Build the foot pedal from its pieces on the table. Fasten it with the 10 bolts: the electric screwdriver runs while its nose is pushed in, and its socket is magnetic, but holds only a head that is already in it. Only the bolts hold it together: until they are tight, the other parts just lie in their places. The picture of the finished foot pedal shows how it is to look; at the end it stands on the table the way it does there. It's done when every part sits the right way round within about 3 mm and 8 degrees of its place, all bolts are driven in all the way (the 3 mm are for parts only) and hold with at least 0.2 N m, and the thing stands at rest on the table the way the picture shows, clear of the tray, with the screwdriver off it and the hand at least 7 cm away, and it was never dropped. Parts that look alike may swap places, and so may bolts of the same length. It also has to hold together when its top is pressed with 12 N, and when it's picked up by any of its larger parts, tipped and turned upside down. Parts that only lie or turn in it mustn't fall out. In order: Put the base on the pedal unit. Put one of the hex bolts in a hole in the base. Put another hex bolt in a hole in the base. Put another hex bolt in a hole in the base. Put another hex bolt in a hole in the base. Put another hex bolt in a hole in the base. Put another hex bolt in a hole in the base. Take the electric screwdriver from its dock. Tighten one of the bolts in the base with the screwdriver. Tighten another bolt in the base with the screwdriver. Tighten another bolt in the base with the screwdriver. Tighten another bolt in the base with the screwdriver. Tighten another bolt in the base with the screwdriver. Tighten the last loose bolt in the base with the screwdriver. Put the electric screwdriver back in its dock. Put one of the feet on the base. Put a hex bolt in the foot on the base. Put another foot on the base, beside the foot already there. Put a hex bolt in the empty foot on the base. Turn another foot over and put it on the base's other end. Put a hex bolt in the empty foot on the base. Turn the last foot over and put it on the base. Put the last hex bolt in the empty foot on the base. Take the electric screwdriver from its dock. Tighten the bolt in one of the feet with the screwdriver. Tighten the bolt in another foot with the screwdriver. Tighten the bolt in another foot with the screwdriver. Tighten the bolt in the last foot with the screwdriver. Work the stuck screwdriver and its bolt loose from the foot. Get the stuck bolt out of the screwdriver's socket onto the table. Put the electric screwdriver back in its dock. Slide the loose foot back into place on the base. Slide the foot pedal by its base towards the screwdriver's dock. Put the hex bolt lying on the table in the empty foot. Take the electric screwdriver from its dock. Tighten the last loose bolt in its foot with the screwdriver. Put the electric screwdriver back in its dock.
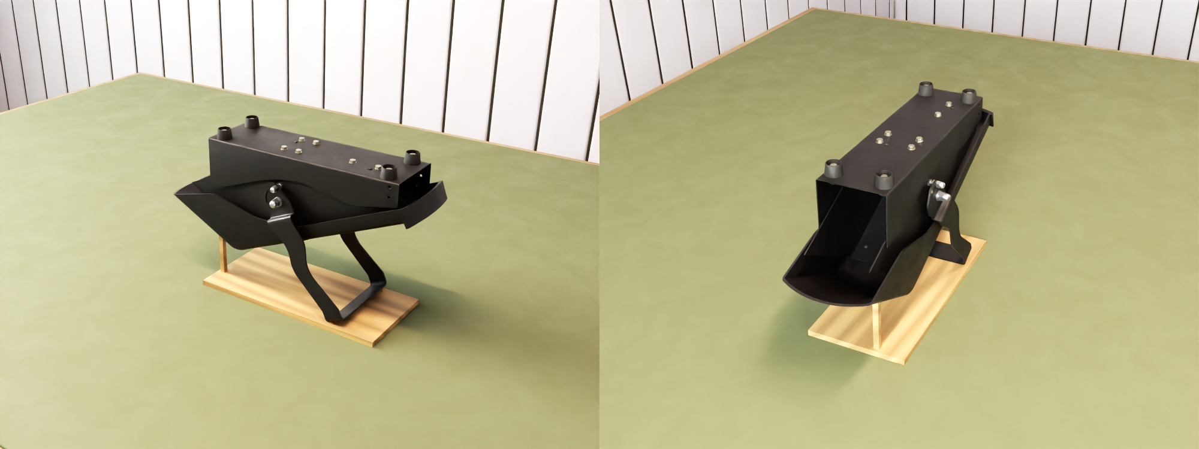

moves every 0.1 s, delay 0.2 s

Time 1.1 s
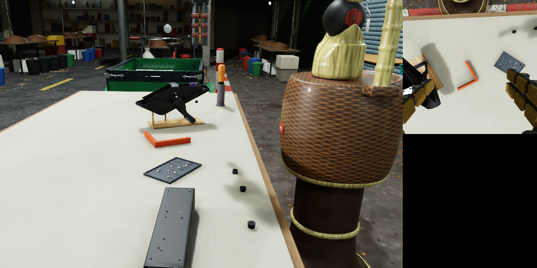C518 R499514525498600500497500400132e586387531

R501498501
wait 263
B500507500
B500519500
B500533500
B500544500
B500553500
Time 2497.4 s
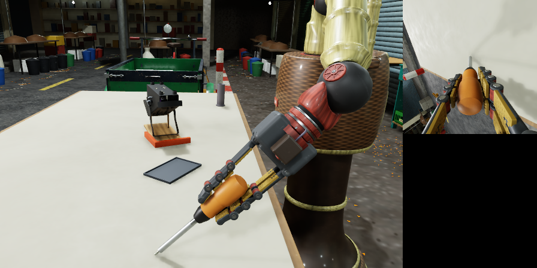C518 R503569376429570489571570488034e582463465

hold
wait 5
R501497501
hold
hold
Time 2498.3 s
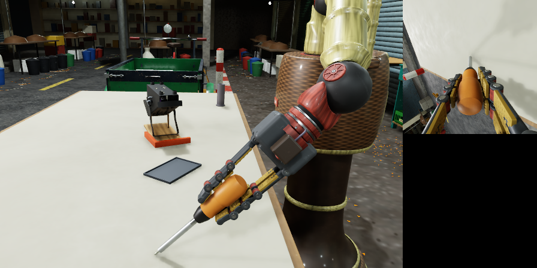C518 R503569376430570489571569488034e582462465

R501497502
hold
hold
hold
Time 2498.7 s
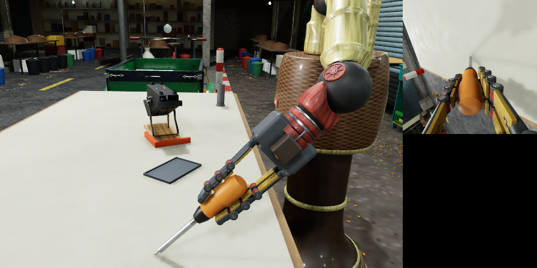C518 R503569376430570489571569488034e582463465

hold
hold
hold
hold
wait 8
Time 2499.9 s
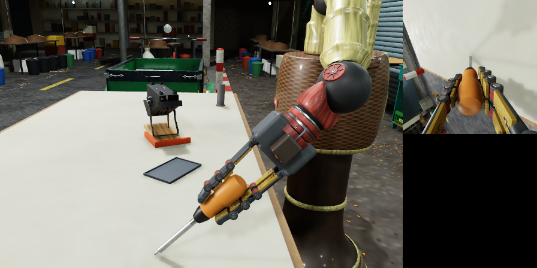C518 R503569376430570489571569488034e582463465

R501495502
R501493502
R501489501
R501487501
R502489501
R502493502
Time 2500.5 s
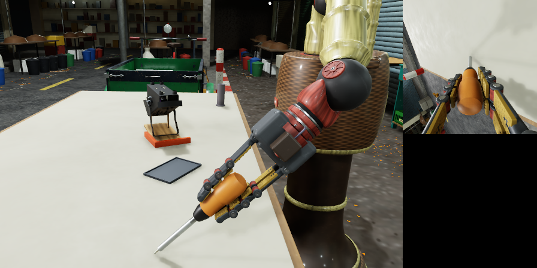C518 R503568376430570489571569488034e582461466

hold
hold
hold
hold
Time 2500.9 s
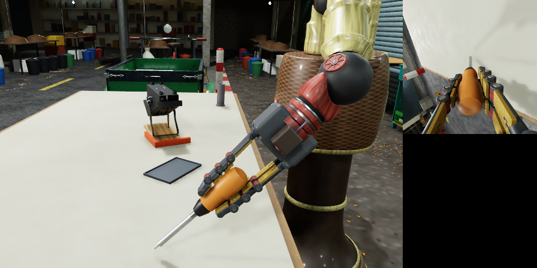C518 R503566376430570489571569488034e582460466

hold
hold
hold
hold
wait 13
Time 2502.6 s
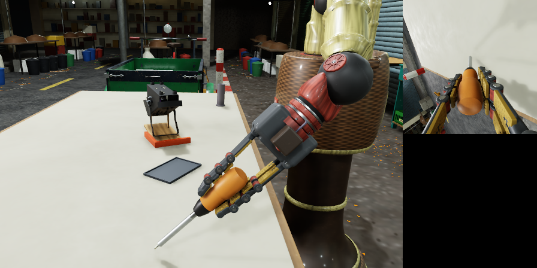C518 R503566376430570489571569488034e582460466

hold
hold
hold
hold
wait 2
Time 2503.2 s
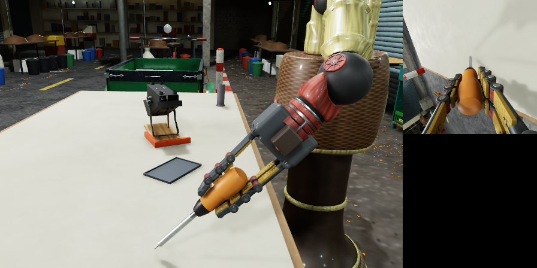C518 R503566376430570489571569488034e582460466

hold
hold
hold
hold
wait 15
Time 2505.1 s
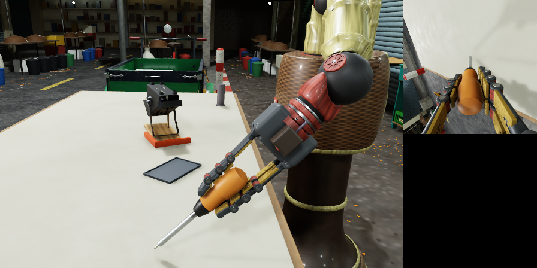C518 R503566376430570489571569488034e582460466

hold
hold
hold
hold
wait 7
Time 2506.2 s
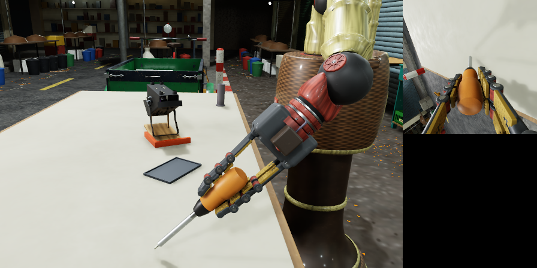C518 R503566376430570489571569488034e582460466

hold
hold
hold
hold
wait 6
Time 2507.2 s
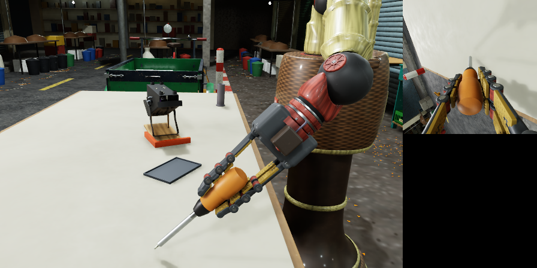C518 R503566376430570489571569488034e582460466

hold
hold
hold
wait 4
R501500501
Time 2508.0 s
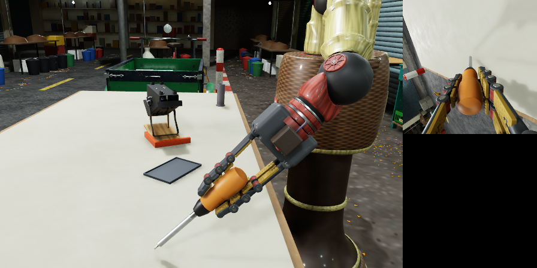C518 R503566376430570489571569488034e582460466

R501504501
R501506502
R502504502
R502500502
hold
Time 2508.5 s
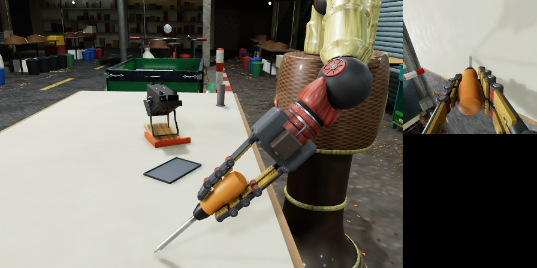C518 R503568376430570489571569488034e582462465

R501497502
hold
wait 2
R502498502
hold
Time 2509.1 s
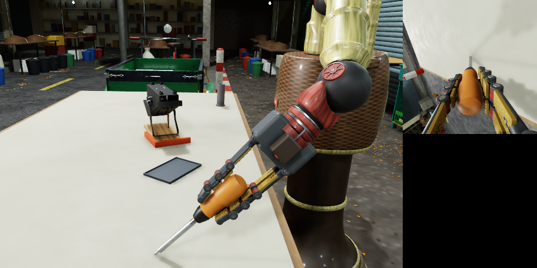C518 R503569376430570489571569488034e582462465

R502498502
R502498502
hold
hold
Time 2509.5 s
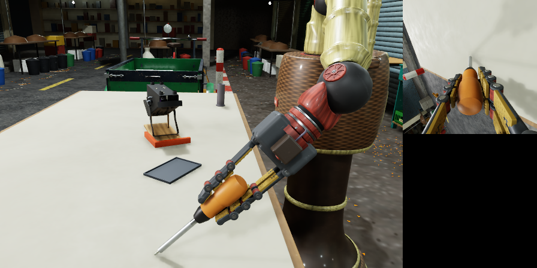C518 R503569376429570489571570488034e582463465

hold
hold
hold
hold
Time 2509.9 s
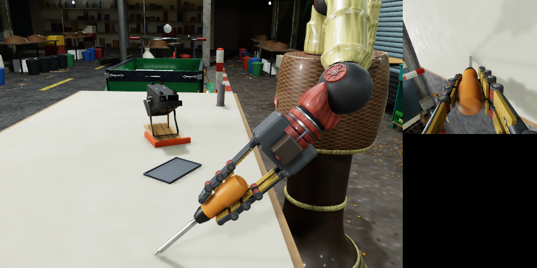C518 R503570376429570489571570488034e582463465

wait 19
R502498502
hold
R503499502
R502498502
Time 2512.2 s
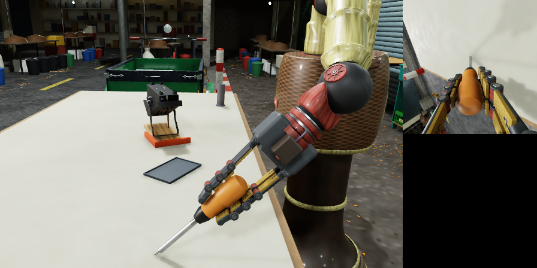C518 R503570376429570489571570488034e582463465

hold
hold
hold
hold
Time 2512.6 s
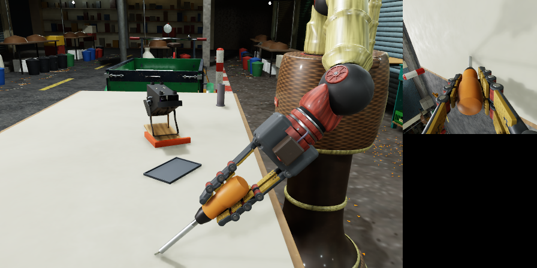C518 R503570376429570489571570488034e583463465

hold
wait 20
R502498502
R502499502
hold
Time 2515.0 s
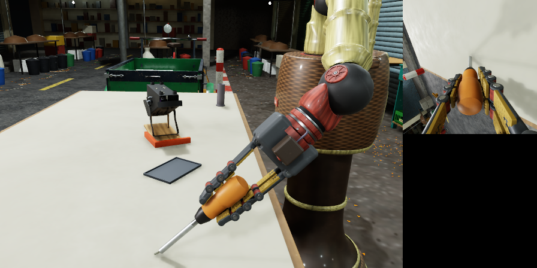C518 R503570376429570489571570488034e583463465

hold
hold
hold
hold
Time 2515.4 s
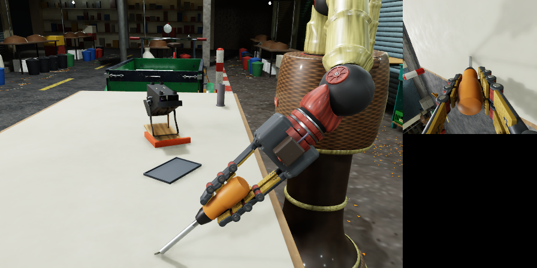C518 R504570376429570489571570488034e583463465

hold
hold
hold
hold
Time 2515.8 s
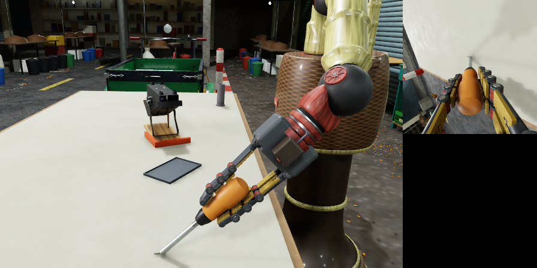C518 R503571376430570489571569488034e583463465

hold
hold
hold
hold
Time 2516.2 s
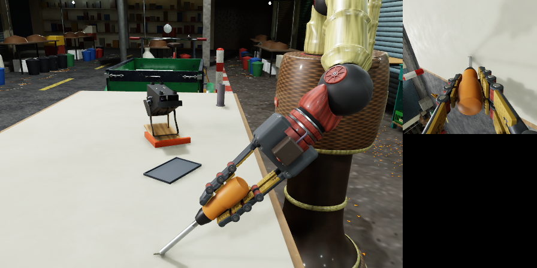C518 R503570376430570489571569488034e583463465

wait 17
R500495502
R498492502
R498487502
R500484501
R501487501
hold
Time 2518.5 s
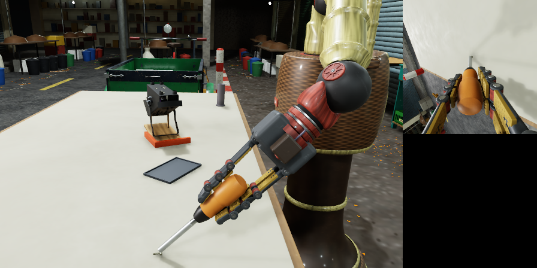C518 R503569376430570489571569488034e582462466

hold
hold
hold
R502496502
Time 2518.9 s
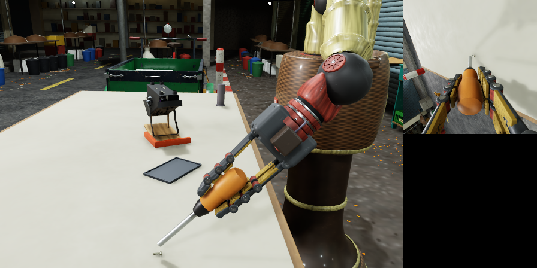C518 R502566376430570489571569488034e582460466

hold
hold
hold
hold
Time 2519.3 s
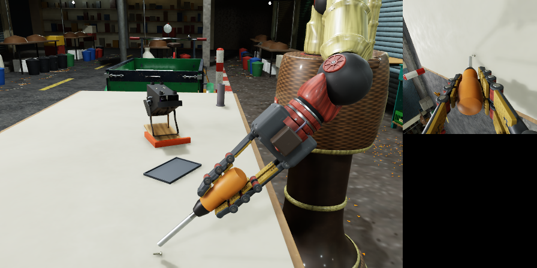C518 R503566376430570489571569488034e582460466

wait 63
R502492502
R502486502
R502477502
R501472503
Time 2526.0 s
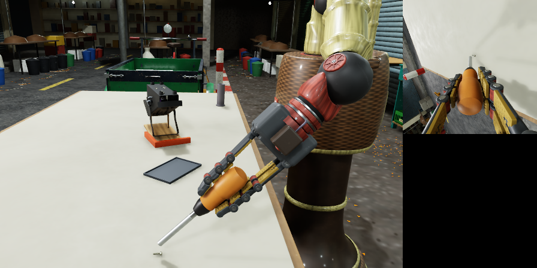C518 R503565376430570489571569488034e582459466

R501470507500501500500
R501470512500502500500
R503473523500504499500
R504476533500506497500
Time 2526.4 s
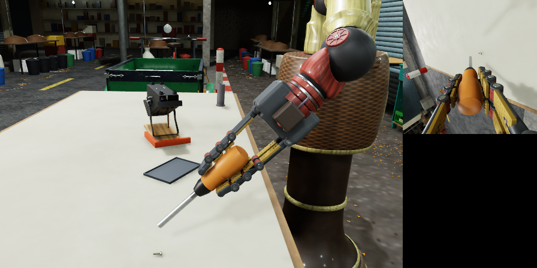C518 R503556377430570489571569488034e583452467

R505480544500507496500
R505482551500508496500
R505484555500509496500
R504486556500510496500
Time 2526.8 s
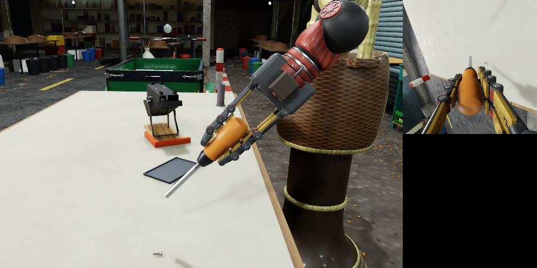C518 R504548391432573493573566482034e583437473

R505486555500510495500
R506487554500509495500
R505486555500509496500
R503486556499510496500
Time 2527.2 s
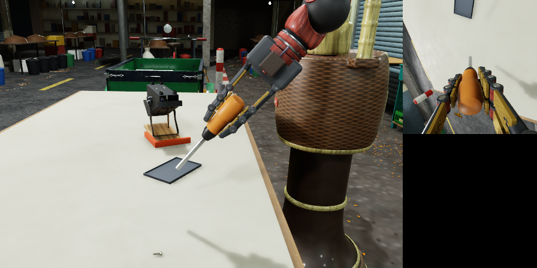C518 R506543413436577500574561472034e583422483

R502486556499510496500
R502486556499509495500
R502486557499509496500
R502485557499509496500
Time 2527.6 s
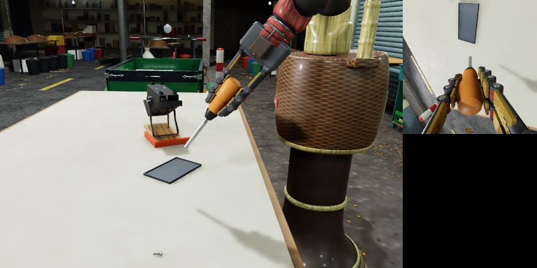C518 R507538434441581506573557462034e582410494

R503486558499510496500
R503486558499510496500
R503488559499509496500
R503490559498509496500
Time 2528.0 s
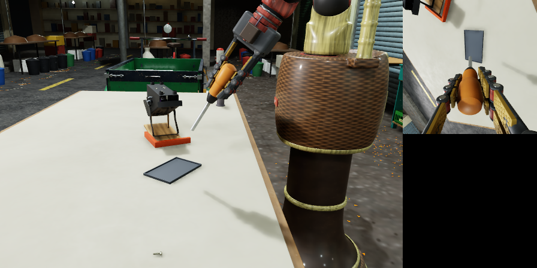C518 R508534457447584511571551452034e582399507

R504492561498509496500
R504493562498509496500
R504493561498509496500
R504494561498509497500
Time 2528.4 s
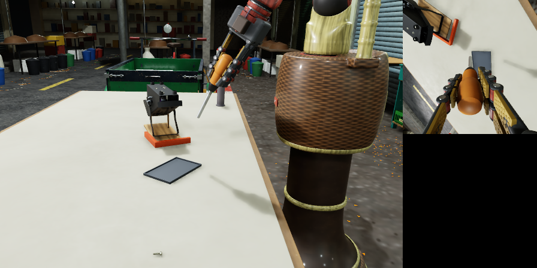C518 R509531481453587514568546443034e583391521

R504495561498509497500e499487527
R503496563498509497500
R502495563498509497500
R504496563498509497500
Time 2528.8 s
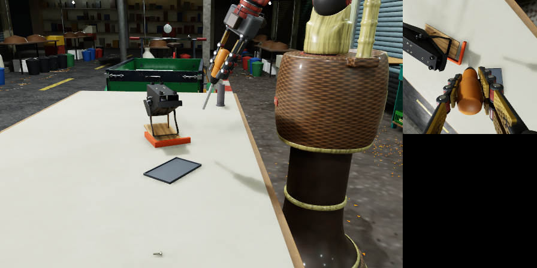C518 R511530505459590515563540433034e585384535

R504494562498509497500
R505493563498509497500
R504493564498509497500
R504494563497509498500
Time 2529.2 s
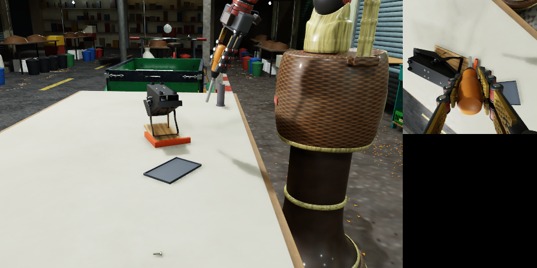C518 R512529530465592516556534424034e587379548

R504495563497509498500
R505497562498509498500
R505498562498509498500
R505499563498509498500
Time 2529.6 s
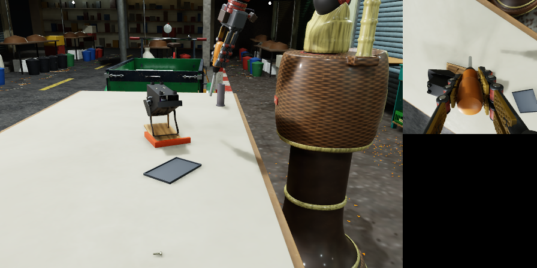C518 R514528555470594514548528417034e590375559

R505498565497509498500
R505497566497509498500
R506497567497509498500
R506496567498509498500
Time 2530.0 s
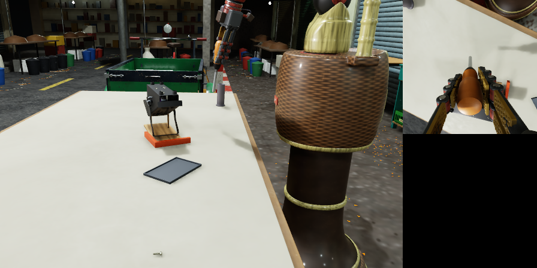C518 R516528580475596513538522410034e589373567

R506495566498509499500
R506495565497509499500
R507496566497508499500
R507496567497508498500
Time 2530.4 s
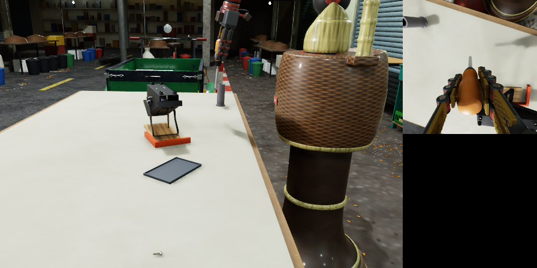C518 R519528606478597510527516405034e585370578

R507497567497509498500
R507497567497509499500
R507498566497509499500
R508497565497509499500
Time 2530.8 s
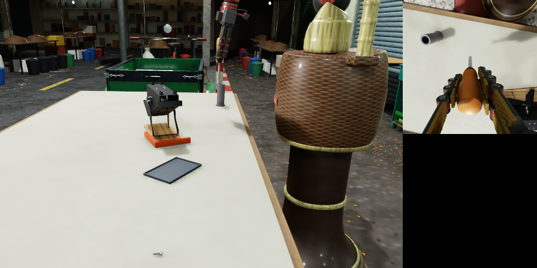C518 R522528632481598506516509402034e583372590

R509497564497508500500
R509498561497508500500
R508501553498507500500
R506503544498506499500
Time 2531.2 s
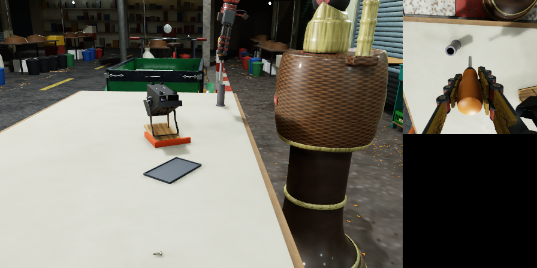C518 R526528658482598502505503400034e582376604

R503506528499504500500
R502506515
R502504504
hold
